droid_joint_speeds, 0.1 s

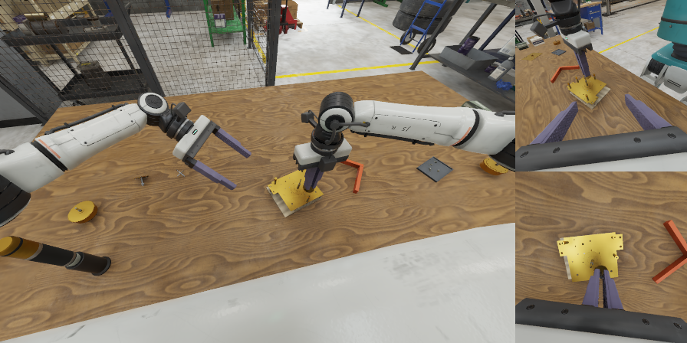R joints 73 54 -85 115 -102 89 60, 395 -238 83, -3 -4 -100, 2 -100 4, 9. L joints 74 24 -85 68 132 -75 92, 453 -26 148, -41 -70 -58, -87 50 0, 110. Torso joints 355. Base. Head -12 54. Camera 142 -15 555, 58 -12 -81, -21 -98 0

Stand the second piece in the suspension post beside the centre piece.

[-0.09, -0.04, -0.05, -0.03, -0.11, -0.09, 0.03, 1.00, 0.00, 0.00, 0.00, 0.00, 0.00, 0.00, 0.00, 0.14, 0.000, 0.000, 0.000, 0.00, 0.00, 0.00]
